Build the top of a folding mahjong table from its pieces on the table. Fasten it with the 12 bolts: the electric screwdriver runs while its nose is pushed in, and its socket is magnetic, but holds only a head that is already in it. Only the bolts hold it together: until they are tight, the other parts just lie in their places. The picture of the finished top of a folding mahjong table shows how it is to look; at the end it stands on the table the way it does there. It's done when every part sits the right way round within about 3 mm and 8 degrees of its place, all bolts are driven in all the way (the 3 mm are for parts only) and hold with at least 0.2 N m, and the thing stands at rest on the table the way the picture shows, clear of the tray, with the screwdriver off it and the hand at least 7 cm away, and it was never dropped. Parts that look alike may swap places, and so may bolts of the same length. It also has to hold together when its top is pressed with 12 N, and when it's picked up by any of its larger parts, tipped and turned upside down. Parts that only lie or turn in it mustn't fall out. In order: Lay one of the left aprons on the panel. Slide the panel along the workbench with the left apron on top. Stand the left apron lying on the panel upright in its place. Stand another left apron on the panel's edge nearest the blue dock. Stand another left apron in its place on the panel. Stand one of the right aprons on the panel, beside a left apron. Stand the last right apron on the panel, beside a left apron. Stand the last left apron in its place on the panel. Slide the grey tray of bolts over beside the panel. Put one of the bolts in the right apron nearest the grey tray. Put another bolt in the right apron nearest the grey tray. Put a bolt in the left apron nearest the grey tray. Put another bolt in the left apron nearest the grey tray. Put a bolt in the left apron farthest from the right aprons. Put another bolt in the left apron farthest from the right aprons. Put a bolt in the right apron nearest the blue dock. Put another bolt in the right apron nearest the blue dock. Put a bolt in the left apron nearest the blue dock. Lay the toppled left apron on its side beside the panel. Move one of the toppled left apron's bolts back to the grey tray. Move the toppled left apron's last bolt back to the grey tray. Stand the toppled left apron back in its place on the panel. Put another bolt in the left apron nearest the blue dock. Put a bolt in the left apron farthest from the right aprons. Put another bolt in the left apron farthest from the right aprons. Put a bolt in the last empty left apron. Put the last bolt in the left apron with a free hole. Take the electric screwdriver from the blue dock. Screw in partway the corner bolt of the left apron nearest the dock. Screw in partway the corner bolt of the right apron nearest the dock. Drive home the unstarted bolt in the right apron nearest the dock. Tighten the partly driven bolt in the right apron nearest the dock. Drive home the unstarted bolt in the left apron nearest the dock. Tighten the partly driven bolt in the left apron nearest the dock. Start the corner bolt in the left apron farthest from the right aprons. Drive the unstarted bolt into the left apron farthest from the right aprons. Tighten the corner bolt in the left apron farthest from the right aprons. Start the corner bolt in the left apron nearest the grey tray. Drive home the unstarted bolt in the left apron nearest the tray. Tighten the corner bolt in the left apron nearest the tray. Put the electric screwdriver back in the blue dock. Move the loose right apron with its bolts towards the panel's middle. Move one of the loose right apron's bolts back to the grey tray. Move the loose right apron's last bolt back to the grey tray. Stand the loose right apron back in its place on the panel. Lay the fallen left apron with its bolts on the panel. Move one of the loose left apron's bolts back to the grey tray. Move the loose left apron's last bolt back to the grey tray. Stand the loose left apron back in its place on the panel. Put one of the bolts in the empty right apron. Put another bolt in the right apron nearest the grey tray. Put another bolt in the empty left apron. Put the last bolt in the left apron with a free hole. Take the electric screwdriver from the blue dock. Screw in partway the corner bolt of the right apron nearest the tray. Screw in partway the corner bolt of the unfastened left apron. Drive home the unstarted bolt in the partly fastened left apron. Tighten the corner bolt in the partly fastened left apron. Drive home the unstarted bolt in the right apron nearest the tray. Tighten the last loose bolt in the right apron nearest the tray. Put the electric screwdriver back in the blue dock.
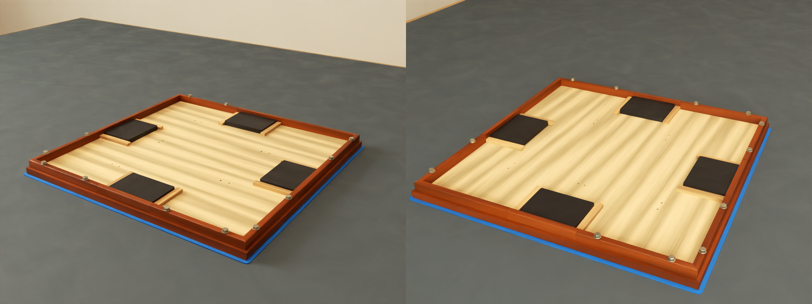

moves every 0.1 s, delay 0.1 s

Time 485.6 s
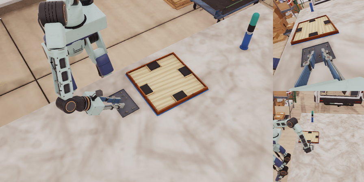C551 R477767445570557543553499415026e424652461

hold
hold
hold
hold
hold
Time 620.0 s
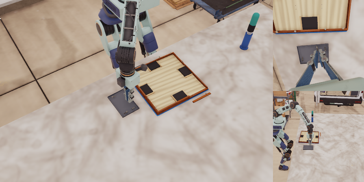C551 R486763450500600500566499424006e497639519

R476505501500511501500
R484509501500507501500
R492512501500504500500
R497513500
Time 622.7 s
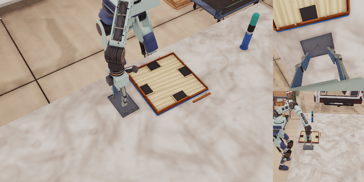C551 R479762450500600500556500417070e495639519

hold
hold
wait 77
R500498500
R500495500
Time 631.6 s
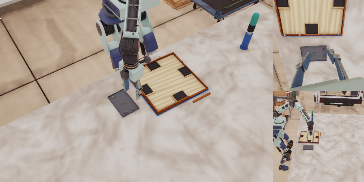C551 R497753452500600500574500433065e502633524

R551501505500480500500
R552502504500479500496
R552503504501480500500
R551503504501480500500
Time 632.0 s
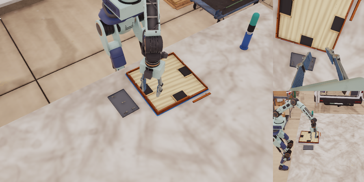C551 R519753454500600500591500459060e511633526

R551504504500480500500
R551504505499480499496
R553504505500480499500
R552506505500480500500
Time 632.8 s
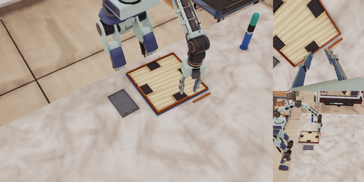C551 R567757458499600501597500522053e531647526

R547511504499482499500
R543514504499483500500
R533516503500487500500
R521517502500492499503
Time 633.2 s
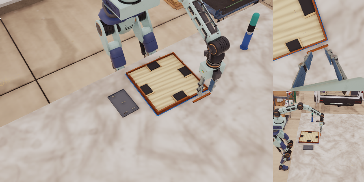C551 R586762461499600500588500548052e539661526

R510514500
R504509500499499499500
R501505500499500500496
R499501500500500500500
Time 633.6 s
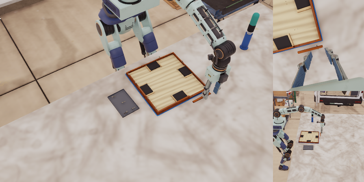C551 R590768461500600500585500552055e541665526

R499500499
hold
hold
hold
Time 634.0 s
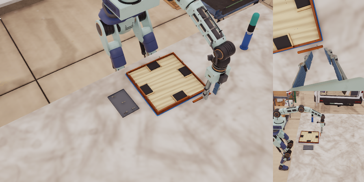C551 R590768461500600500586500552051e541665526

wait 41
R500500500500500500487
hold
R500500500500500500466
R501501499
R501502499500500500488
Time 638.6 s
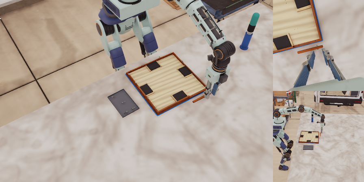C551 R590768461500600500586500552018e541666526

R501504499
R501505499
R500506500
R500507500
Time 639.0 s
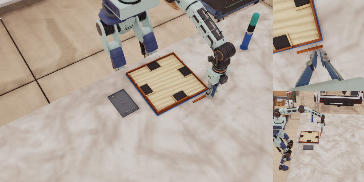C551 R590770460500600500586500552013e541668525

R500506500
R499504501500501500503
R499502501500501500503
R499502501500500500503
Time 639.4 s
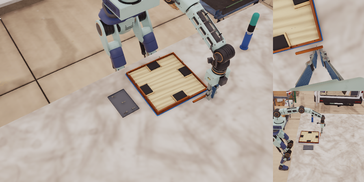C551 R590771460500600500586500551016e541668525

R500502501500500500496
hold
R500502501500500500495
hold
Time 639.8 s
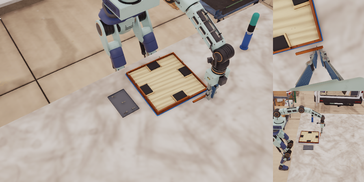C551 R590772460500600500586500551012e541668525

hold
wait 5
R499501501501500500494
R499501501501500500494
R500501500500500500490
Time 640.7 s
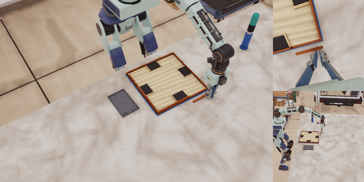C551 R590772461500600500586500551010e541668525

hold
hold
hold
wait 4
R501501499
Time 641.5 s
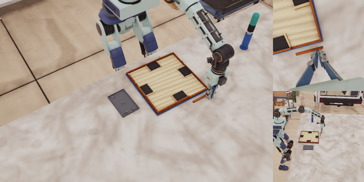C551 R590772461500600500586500551006e541668525

R502501498
R502501496
R503501494
R503501493
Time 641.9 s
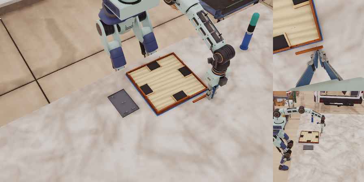C551 R591772459500600501586500551006e541671525

R503501494
R504501493
R503501494
R503501495
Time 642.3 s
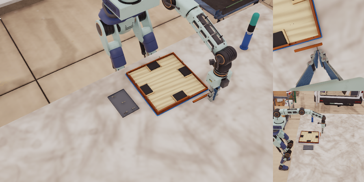C551 R592772457500600501586500551006e542677524

hold
hold
hold
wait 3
R500500499
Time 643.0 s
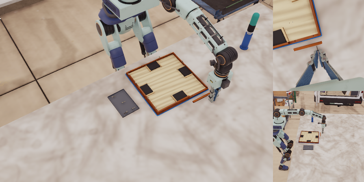C551 R593772456500600500586500551006e542679524

R500498499
R500494500
R500489501
R499485500
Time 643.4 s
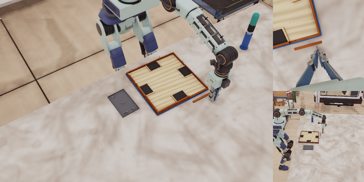C551 R593769456500600500586500551006e542677524

R497484500
R492486500500503500500
R485490500500506500500
R477494500500508500500
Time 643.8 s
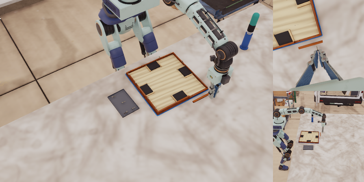C551 R589764456500600500588500547006e540668525

R470497501501511500500
R467498501501513500500
R466499501500513501500
R466500501500512501500
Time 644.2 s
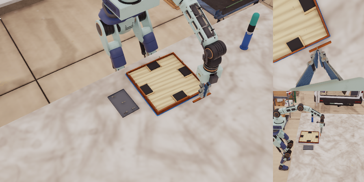C551 R575763456500600500595500531006e534655524

R466501501500512500500
R466501501500513500500
R467500501501513500500
R466500501501513501500
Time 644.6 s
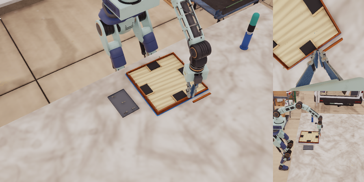C551 R561763457501600500599499512006e527647524

R466500500500512501500
R466500500500512500500
R467499501500513500500
R466500501500513501500
